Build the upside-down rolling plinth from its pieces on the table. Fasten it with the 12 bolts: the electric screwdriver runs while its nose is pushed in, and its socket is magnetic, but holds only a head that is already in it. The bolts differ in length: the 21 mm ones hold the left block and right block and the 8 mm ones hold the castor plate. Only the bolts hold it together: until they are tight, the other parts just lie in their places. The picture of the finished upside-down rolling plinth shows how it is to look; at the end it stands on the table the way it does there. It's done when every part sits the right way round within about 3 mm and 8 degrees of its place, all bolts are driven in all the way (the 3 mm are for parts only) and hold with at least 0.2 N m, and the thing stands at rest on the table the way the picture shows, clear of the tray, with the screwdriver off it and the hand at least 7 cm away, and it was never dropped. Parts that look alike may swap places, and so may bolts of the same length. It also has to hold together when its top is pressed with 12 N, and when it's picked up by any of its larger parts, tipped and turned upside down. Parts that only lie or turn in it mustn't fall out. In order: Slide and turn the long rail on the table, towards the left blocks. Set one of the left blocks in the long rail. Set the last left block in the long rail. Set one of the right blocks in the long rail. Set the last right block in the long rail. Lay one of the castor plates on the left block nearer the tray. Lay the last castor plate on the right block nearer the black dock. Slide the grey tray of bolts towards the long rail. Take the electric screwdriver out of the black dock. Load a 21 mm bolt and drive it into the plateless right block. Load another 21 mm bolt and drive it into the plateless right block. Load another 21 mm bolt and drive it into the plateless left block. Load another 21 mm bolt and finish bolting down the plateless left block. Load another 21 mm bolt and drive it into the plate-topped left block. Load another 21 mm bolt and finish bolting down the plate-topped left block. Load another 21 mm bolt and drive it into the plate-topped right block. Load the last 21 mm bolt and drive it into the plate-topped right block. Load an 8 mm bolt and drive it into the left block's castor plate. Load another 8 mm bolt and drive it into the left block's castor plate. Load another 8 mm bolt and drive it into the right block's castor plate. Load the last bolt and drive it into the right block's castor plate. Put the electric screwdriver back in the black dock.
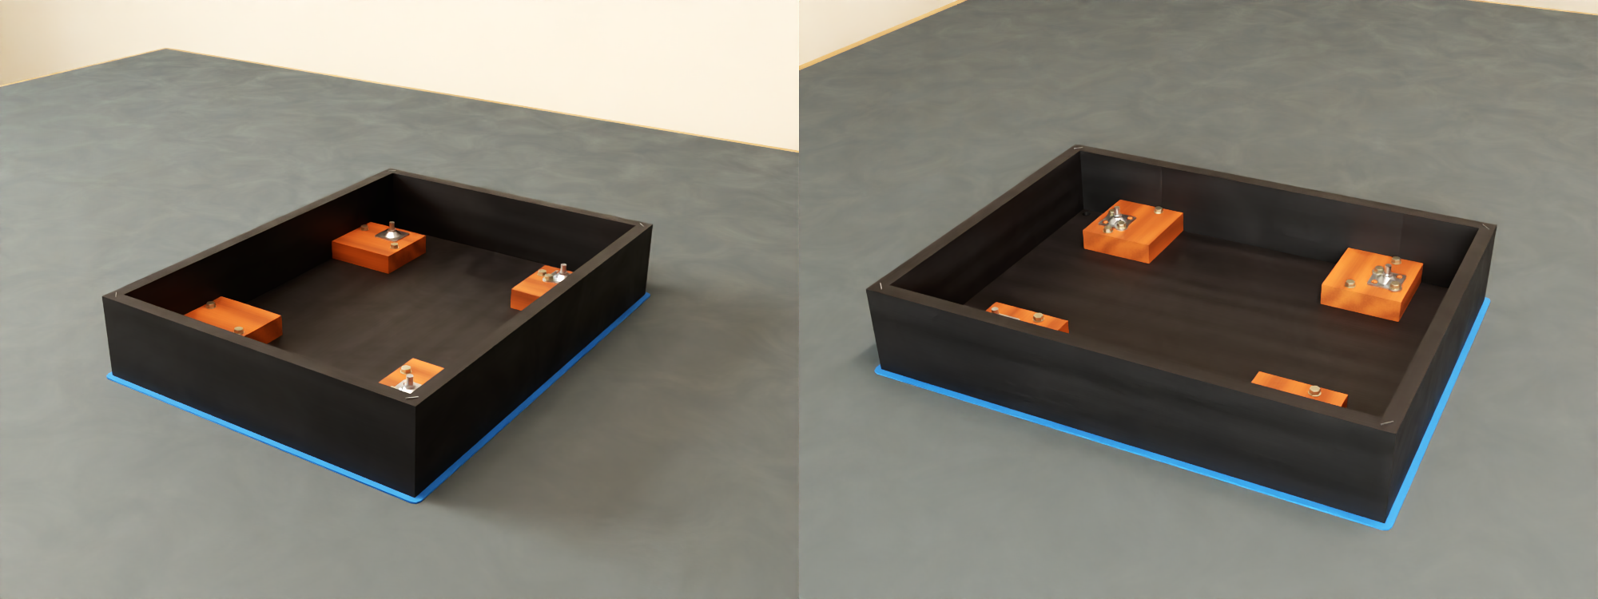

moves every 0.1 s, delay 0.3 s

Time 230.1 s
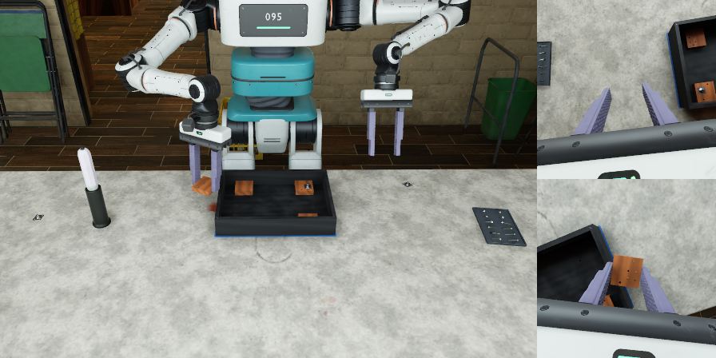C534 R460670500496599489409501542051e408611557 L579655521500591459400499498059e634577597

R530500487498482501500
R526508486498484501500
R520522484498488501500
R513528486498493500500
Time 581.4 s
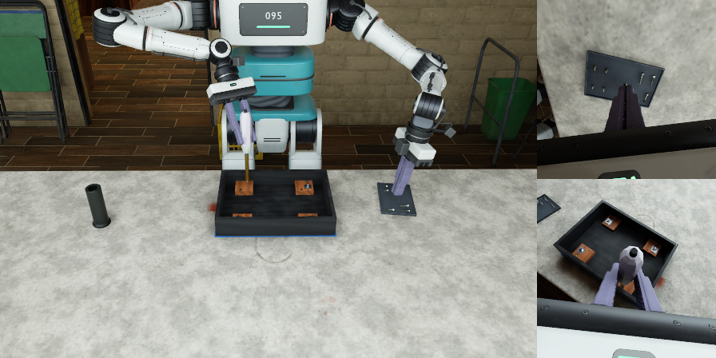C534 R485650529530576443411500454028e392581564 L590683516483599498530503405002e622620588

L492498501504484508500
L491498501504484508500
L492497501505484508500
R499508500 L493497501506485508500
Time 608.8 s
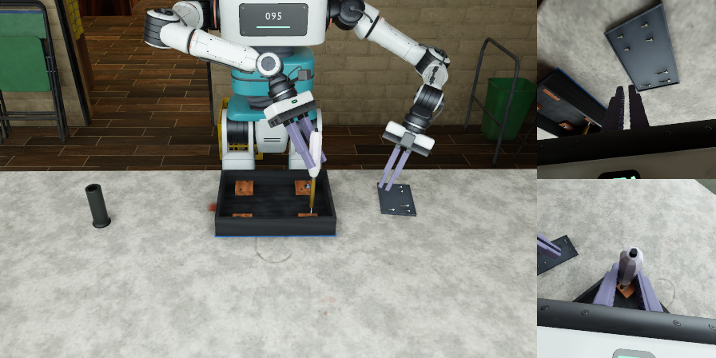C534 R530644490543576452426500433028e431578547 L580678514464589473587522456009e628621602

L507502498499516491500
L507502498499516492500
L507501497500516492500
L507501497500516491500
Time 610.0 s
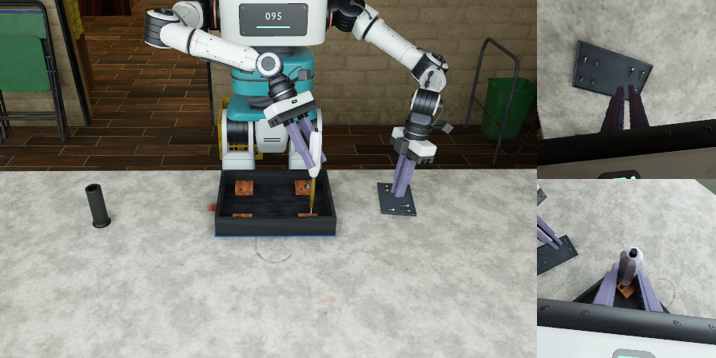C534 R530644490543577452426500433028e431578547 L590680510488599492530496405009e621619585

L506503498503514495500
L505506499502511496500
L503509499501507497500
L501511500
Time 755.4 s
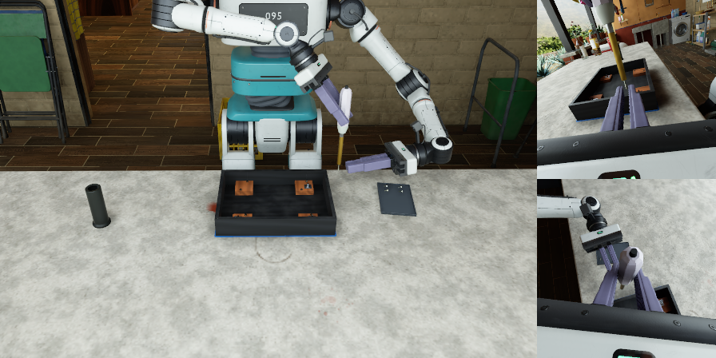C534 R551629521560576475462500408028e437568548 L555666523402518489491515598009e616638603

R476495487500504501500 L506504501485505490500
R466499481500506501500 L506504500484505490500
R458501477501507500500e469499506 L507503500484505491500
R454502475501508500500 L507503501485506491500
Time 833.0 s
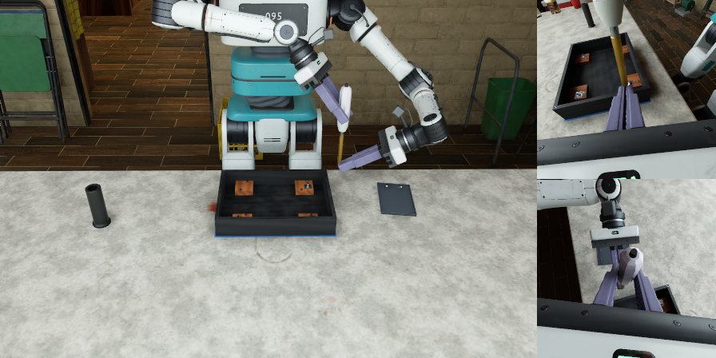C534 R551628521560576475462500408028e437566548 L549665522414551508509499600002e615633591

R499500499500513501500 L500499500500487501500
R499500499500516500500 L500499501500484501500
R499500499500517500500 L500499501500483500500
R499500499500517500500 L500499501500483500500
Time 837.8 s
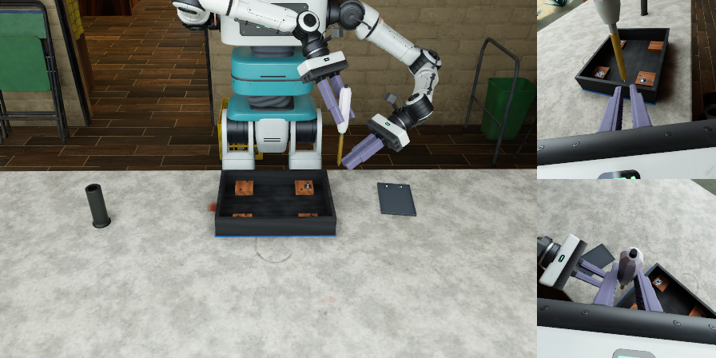C534 R550628519539576449420500439028e451557552 L554665524422552465460503592014e629627620

R496497493500499500500 L507503501489511489495
R491498484 L507503502490511489500
R486502473500498500500 L506503502490511489500
R482505464500497500500 L507504501490512490500
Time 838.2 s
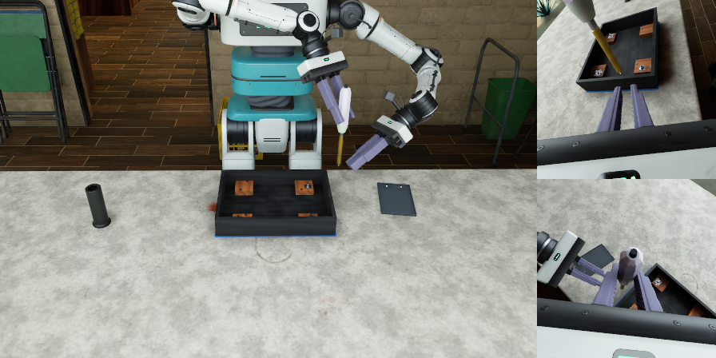C534 R550628519539576449421500439028e451557552 L557667525426559467477523594017e630625619

R479506460500497500500 L507504501490513490500
R478505458500497500500 L507503501490513490500
R478506457500497500500 L507503501491512490500
R480511461499498500500 L508503501491512490500
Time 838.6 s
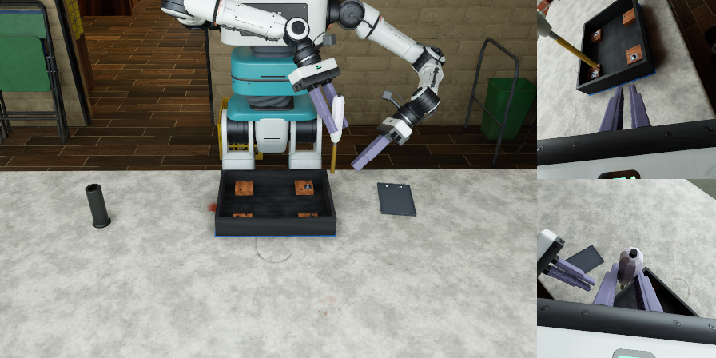C534 R543629506541577451423501436028e444560550 L560668526430565471499540592012e630623617

R484519469499498500500 L508503501491513490500
R490524480 L508503501491514491500
R496523491 L507503501492514491500
R500519499 L507503502492514491500
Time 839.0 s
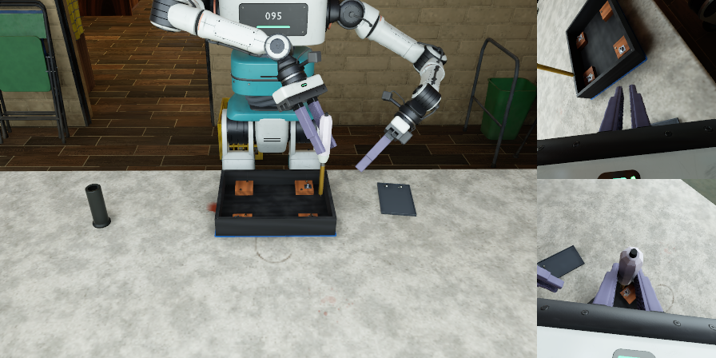C534 R534636486544577453426501433028e436569548 L564670526436573474527552581012e631622615

R500513501 L507503502492514491500
R500509501 L508502501492515491500
R500505500 L507502502493515492500
R500502500 L507503502493515492500
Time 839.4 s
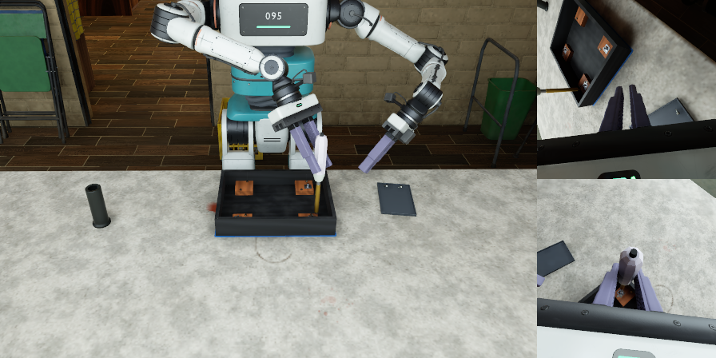C534 R533644484544577453426500433028e436574547 L567671527441577477548556567012e631621613

L507503502493515492500
L508502501493515492500
L508503501493516492500
L507503501494516492500
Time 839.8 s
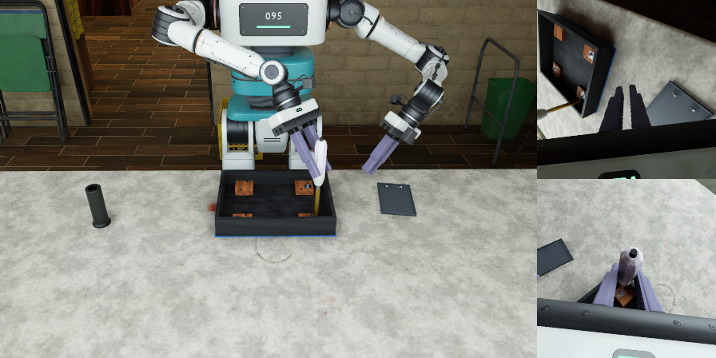C534 R533646484544577453426500433028e437575546 L570672528446582482569555547012e631621611

L507503502495516492500
L507503502495516493500
L507502501494516493500
L507502501495516493500
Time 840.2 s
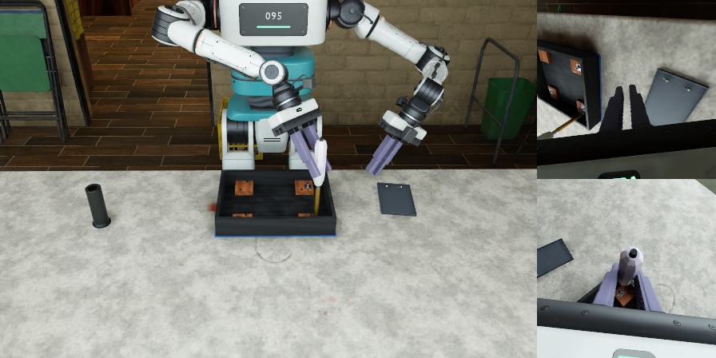C534 R533646484544577453426500433028e437575546 L573674528453587485584549522012e630620608

L508502501495517493500
L508503502496517493500
L507502502496517494500
L508502501496517494500
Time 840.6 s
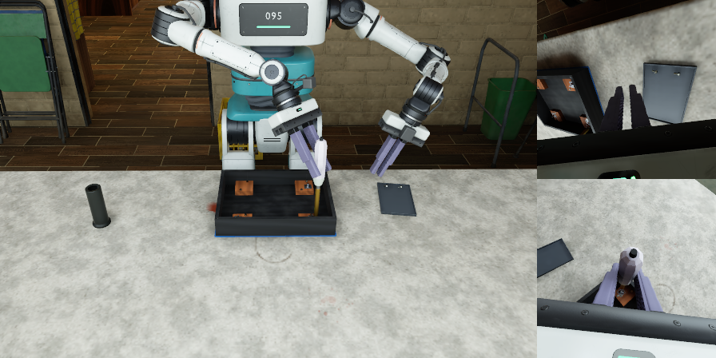C534 R533646484544577453426500433028e437575546 L577675529459591489591540496012e630620606

L508502501497517494500
L507503501497517494500
L508502501497518494500
L508502502497518495500
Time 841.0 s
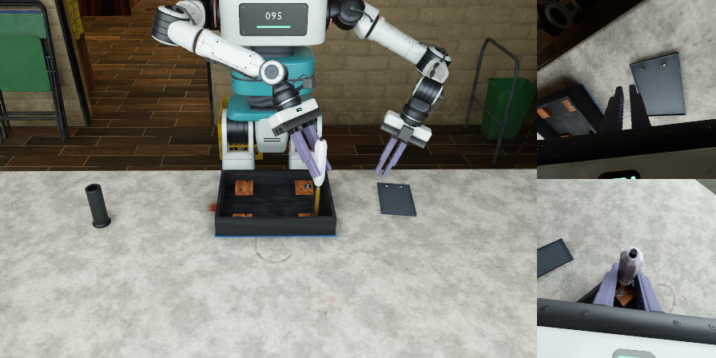C534 R533646484544577453426500433028e437575546 L581676530467594495589530466012e629619602

L508502501498517495500
L508502501499517495500
L507502501498518495500
L507503502498518495500
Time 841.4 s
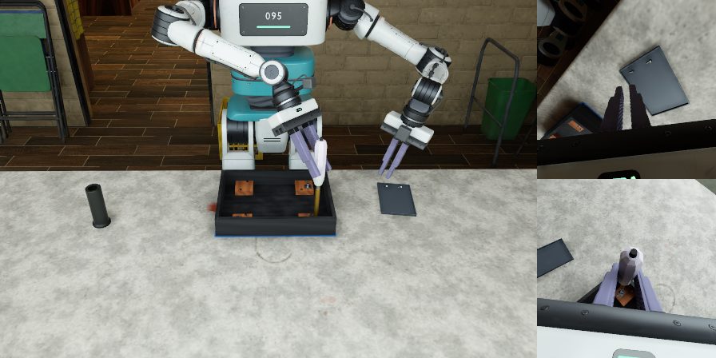C534 R533646484544577453426500433028e437575546 L584677530473596498580521444012e629619601

L507502502499518495500
L508502502500518495500
L508501501500518496500
L508502501500518496500
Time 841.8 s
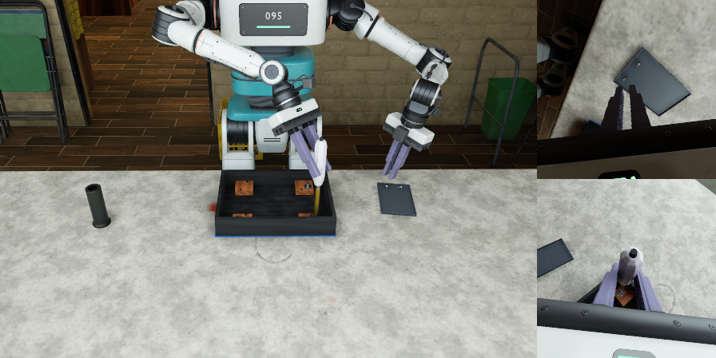C534 R533646484544577453426500433028e437575546 L588678531480598502563514423012e628619598

L508502501500518496500
L507502502501518497500
L508501501502518497500
L508502502502518497500
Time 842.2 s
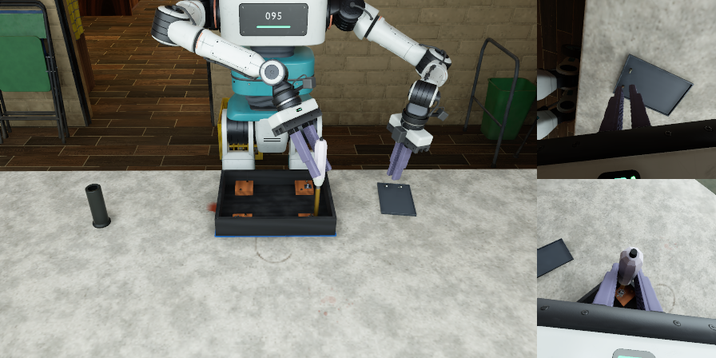C534 R533646484544577453426500433028e437575546 L591679531488599507539511409012e627618595

L507502501501518497500
L507503501502515497500
L505506501502511498500
L503509501501508499500
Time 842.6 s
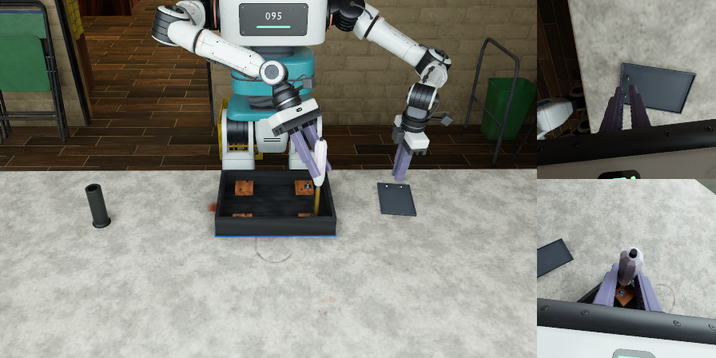C534 R533646484544577453426500433028e437575546 L595680532495599512513512402012e626618593

L501510500
L500510500
L500507500
L500504500
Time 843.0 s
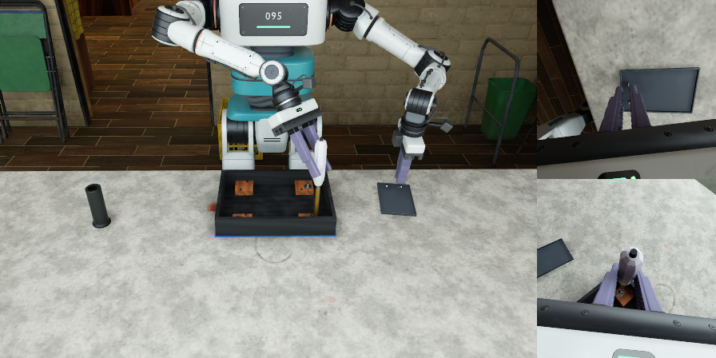C534 R533646484544577453426500433028e437575546 L597683532500599514497514401012e625618591

hold
hold
hold
hold
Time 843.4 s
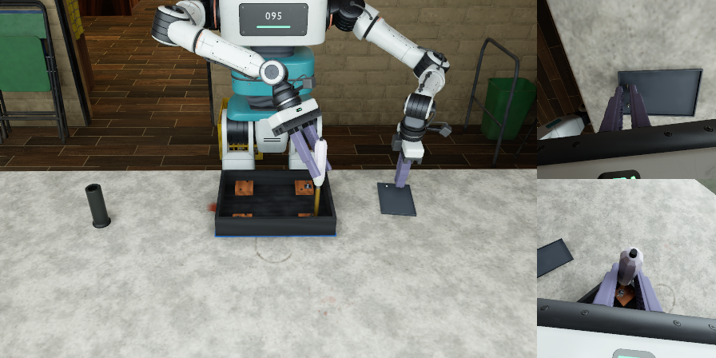C534 R533646484544577453426500433028e437575546 L597686532500599514497514401012e624619591

hold
hold
hold
hold
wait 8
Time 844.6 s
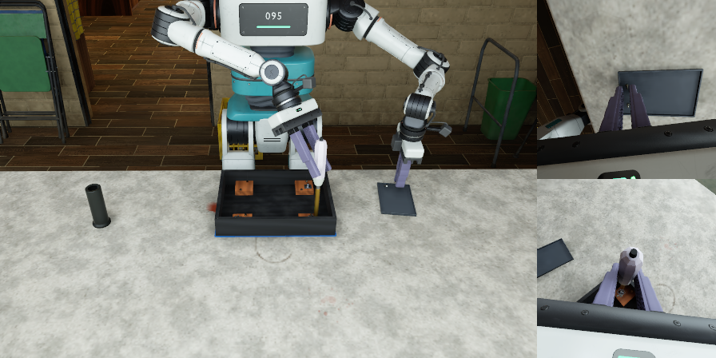C534 R533646484544577453426500433028e437575546 L597686532500599514498514401012e624619591

hold
hold
hold
hold
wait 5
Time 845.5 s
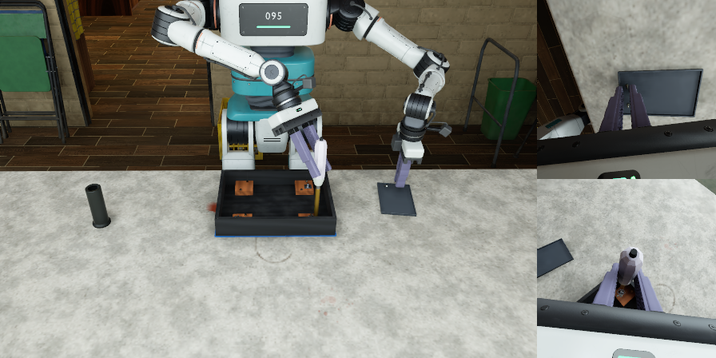C534 R533646484544577453426500433028e437575546 L597686532500599514498514401012e624619591

hold
hold
hold
hold
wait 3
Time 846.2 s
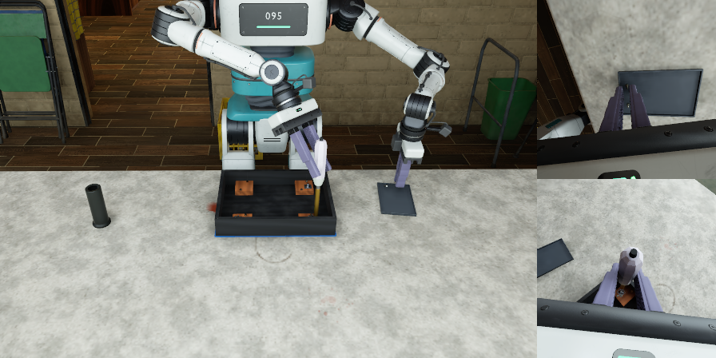C534 R533646484544577453426500433028e437575546 L597686532500599514498514401012e624619591

hold
hold
hold
hold
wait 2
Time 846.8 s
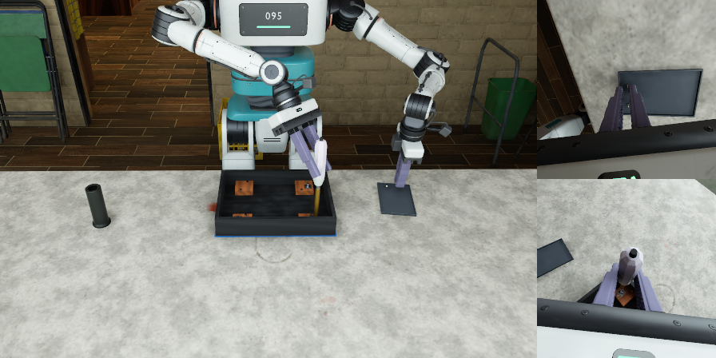C534 R533646484544577453426500433028e437575546 L597686532500599514498514401012e624619591

hold
hold
hold
hold
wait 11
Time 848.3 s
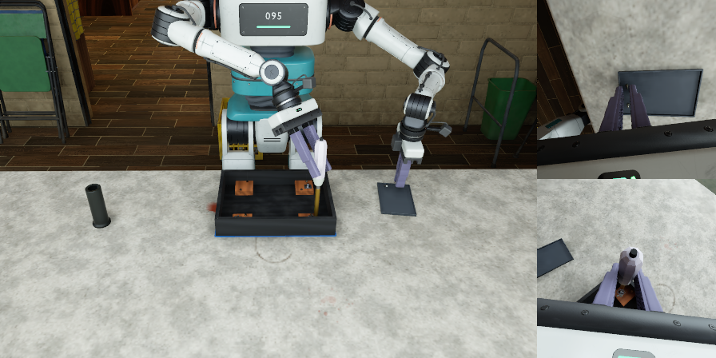C534 R533646484544577453426500433028e437575546 L597686532500599514498514401012e624619591

hold
hold
hold
hold
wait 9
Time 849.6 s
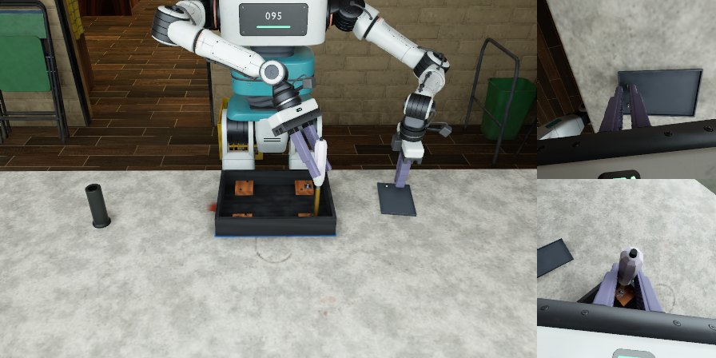C534 R533646484544577453426500433028e437575546 L597686532500599514498514401012e624619591

hold
hold
hold
hold
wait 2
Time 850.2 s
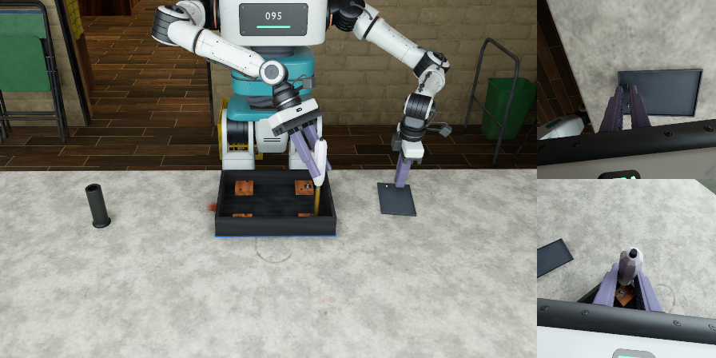C534 R533646484544577453426500433028e437575546 L597686532500599514498514401012e624619591

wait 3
R500500501 L500502500
L500504500
R499501501 L500505500
R499502500 L500505500
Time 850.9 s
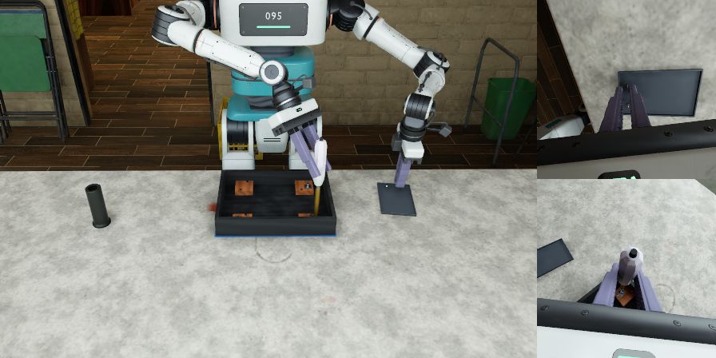C534 R533646484544577453426500433028e437575546 L597686532500599514498514401012e624619591

R500503500 L500504500
R500503500 L500503500
L500502500
R500500500
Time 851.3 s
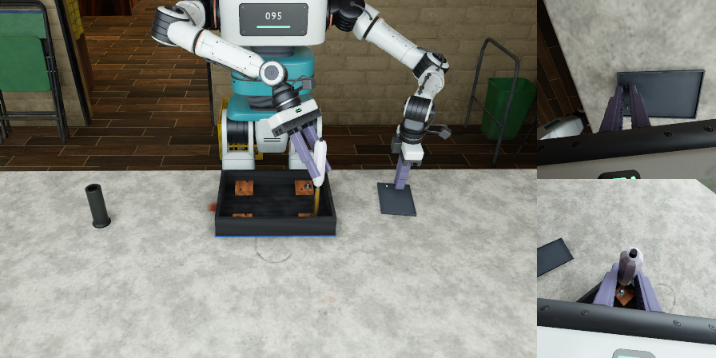C534 R532647484544577453426500433028e436576546 L597688532500599514498514401012e624620591

hold
L500500500499500500495
hold
hold
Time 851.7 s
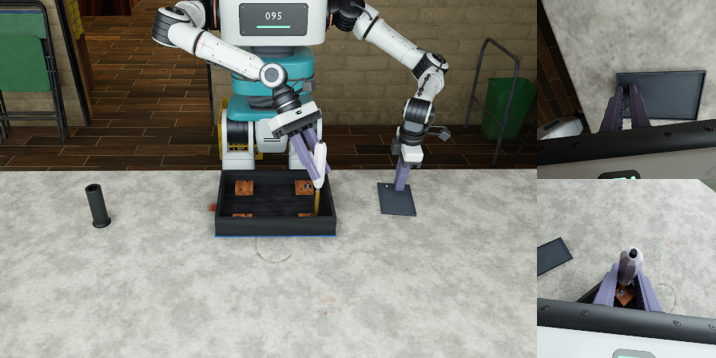C534 R533648484544577453426500433028e437576546 L597689532500599514498514401012e624620591

hold
hold
hold
R500500500
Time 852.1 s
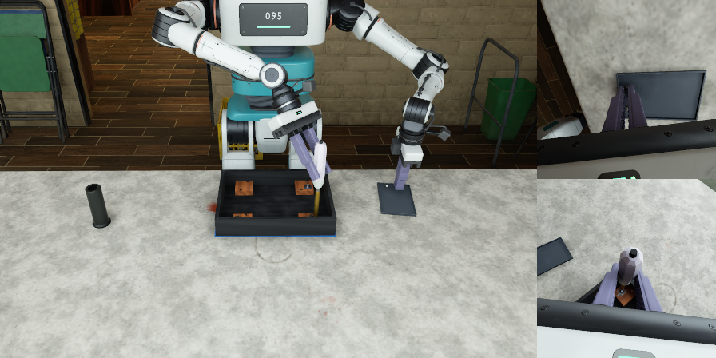C534 R533648484544577453426500433028e437576546 L597689532500599514498514401006e624620592

L499500498
R500501500 L499500497
R500501501 L499500497
R500501501 L499500497
hold
L500499500500500500505
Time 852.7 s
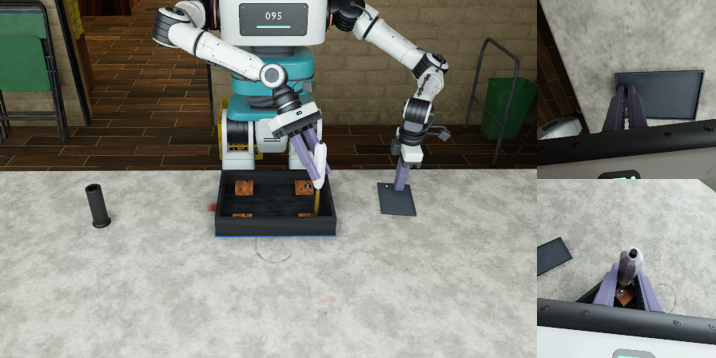C534 R533649484543577453426500433028e437577546 L597689531500599514498514401006e624620591

hold
hold
hold
L500499500499500500500
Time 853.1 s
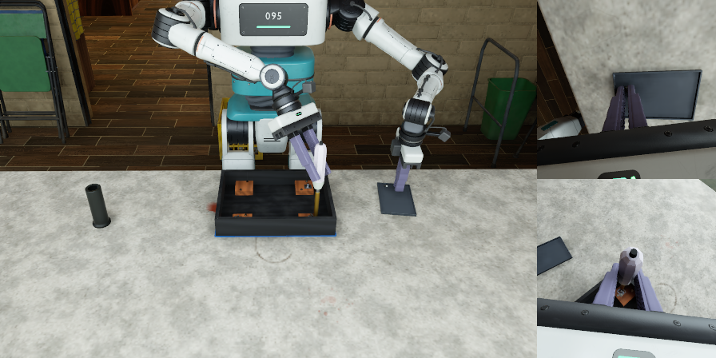C534 R533649484543577452426500433028e437577546 L596689530500599514497514401006e623621591

L499496501497500500500
L498495501495500500500
L498496500493500500500
L498498500493500500503
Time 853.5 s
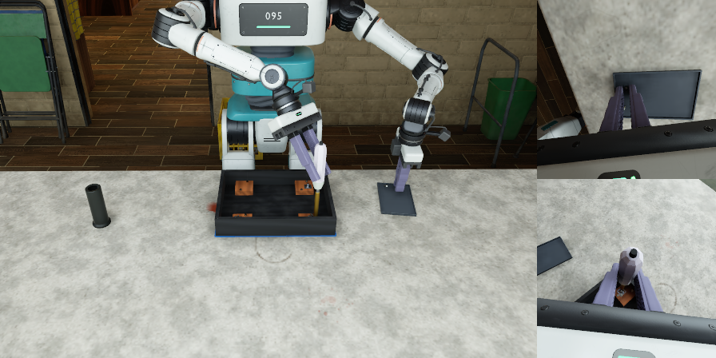C534 R533649484543577452426500433028e437577546 L596688530500599513498513401011e623620591

L498498501495500500500
L498499500497500501500
L499499500498500501500
L500499500499500500503
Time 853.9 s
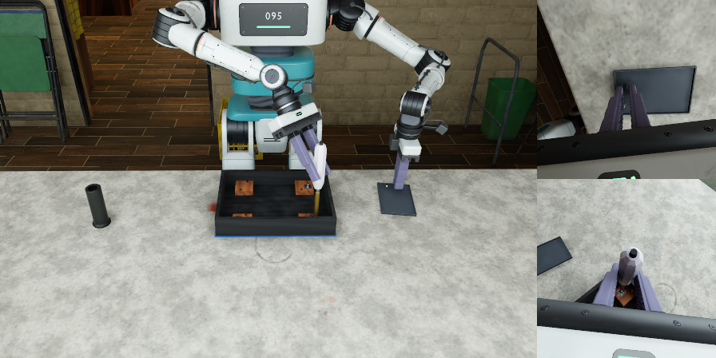C534 R533649484543577452426500433028e437577546 L595687530500600504497504400011e627619595

L500500500500500500495
hold
hold
L500500501500500500504
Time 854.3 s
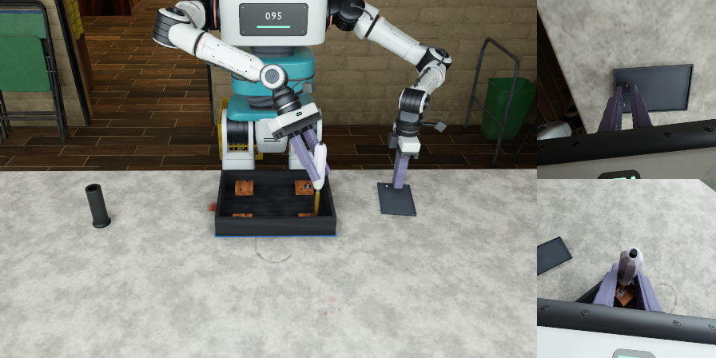C534 R533649484543577452426500433028e437577546 L595686530500600500498500400014e628618597

L500500501500500500514
hold
hold
hold
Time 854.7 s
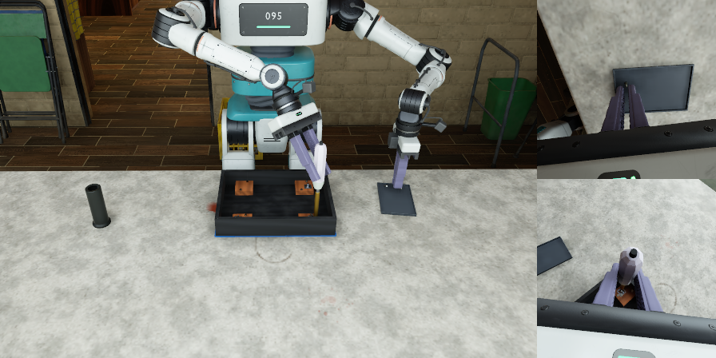C534 R533649484543577452426500433028e437577546 L595686530499600500498500400008e628618597

L500500500500500500486
hold
hold
hold
hold
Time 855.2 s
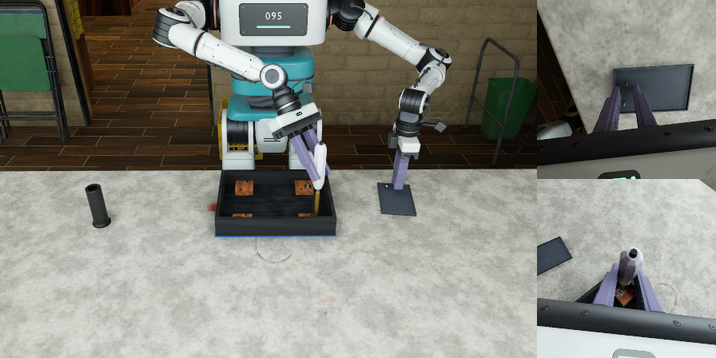C534 R533649484543577452426500433028e437577546 L595686530499600500498500400023e628618597

hold
hold
hold
hold
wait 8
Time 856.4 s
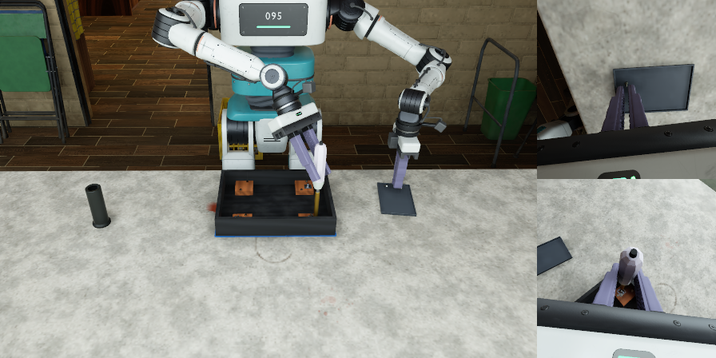C534 R533649484543577452426500433028e437577546 L595686530499600500498500400008e628618597

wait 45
R500500500
R500502500 L500502500500501500500
R499505501 L500504500500502500500
R499506501 L500505500
R499508501 L500505499500501500500
L500505499
L500504500
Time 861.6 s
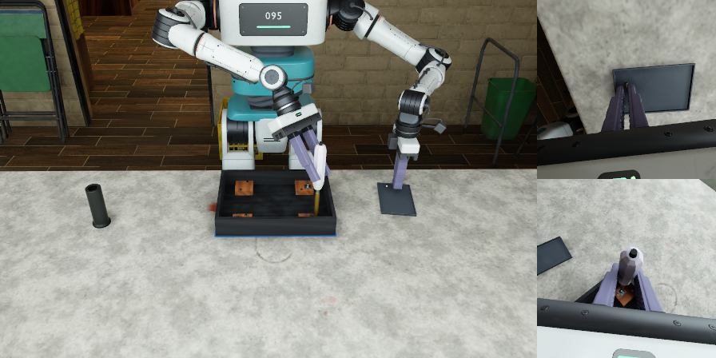C534 R533650484544576452426500433028e437577546 L595688530499600500496500400008e628618597

R500506500 L500502500
hold
hold
hold
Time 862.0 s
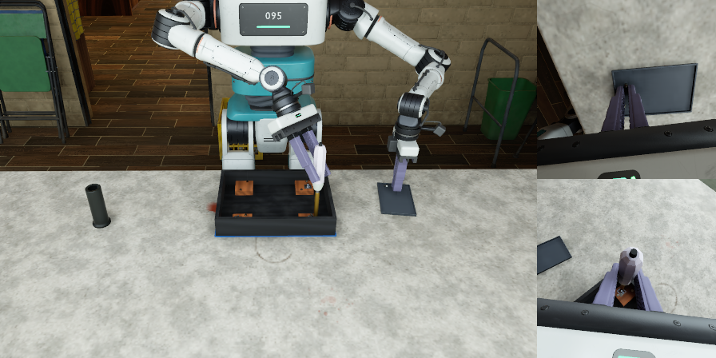C534 R532650484544576452426500433028e437578546 L595689530499600500495500400008e627619597

L500500499500500500492
hold
hold
hold
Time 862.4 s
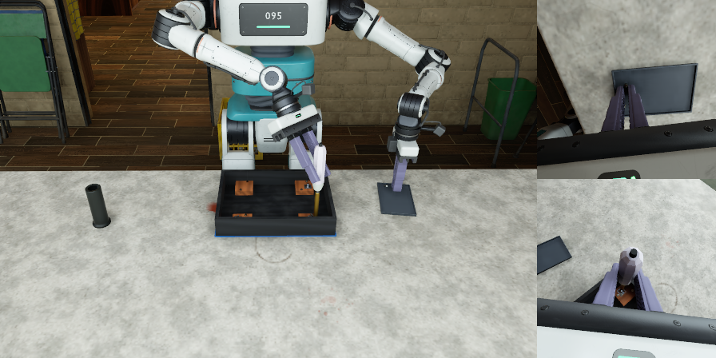C534 R533650484544576452426500433028e437578546 L595689530499600500495500400008e627619597

hold
hold
hold
hold
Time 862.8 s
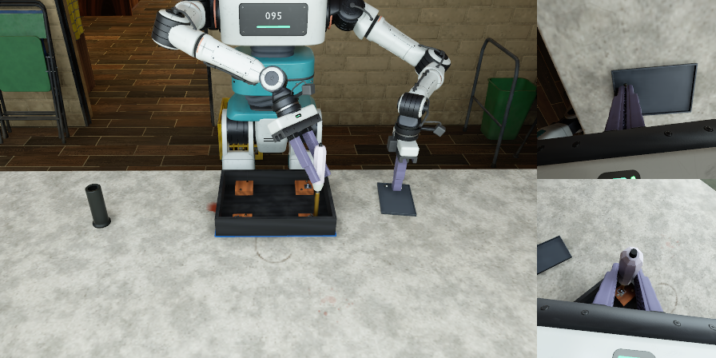C534 R533650484544576452426500433028e437578546 L595689530499600500495500400002e627619597

R499506501
hold
hold
hold
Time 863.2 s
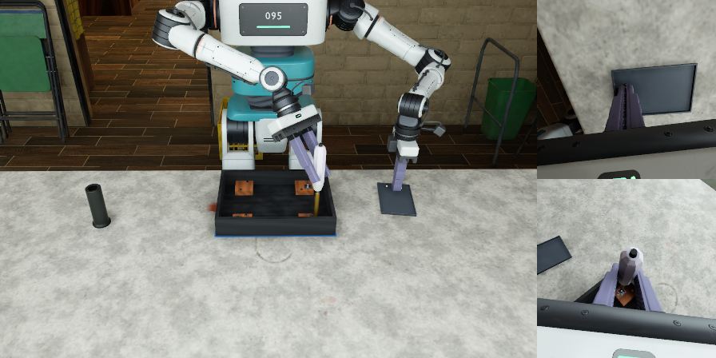C534 R533650484544576452426500433028e437578546 L595689530499600500495500400002e627619597

hold
hold
hold
hold
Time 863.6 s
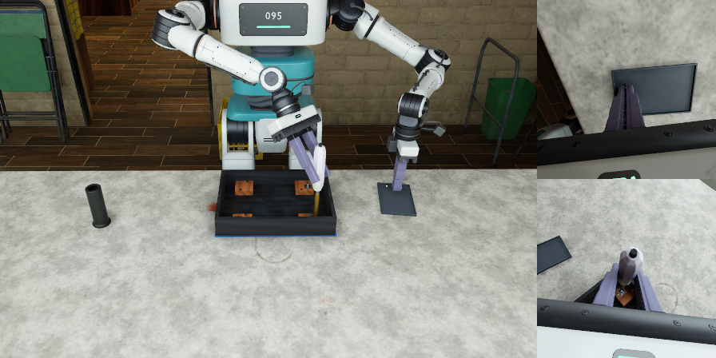C534 R532650484544576452426500433028e437578546 L595689530499600500495500400002e627619597

R500506500
hold
hold
hold
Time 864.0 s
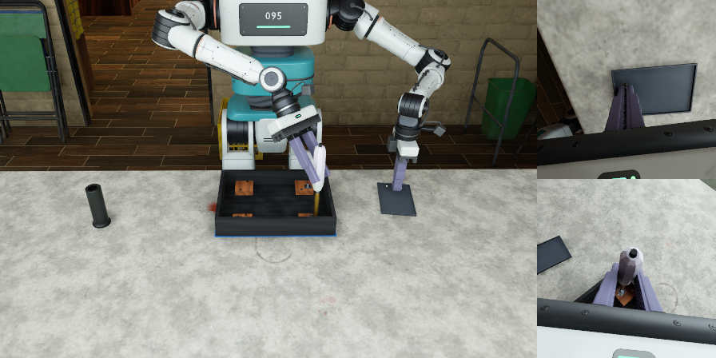C534 R532651484544576452426500433028e437578546 L595689530499600500495500400002e627619597

R499506501
hold
R499506500501500500500
hold
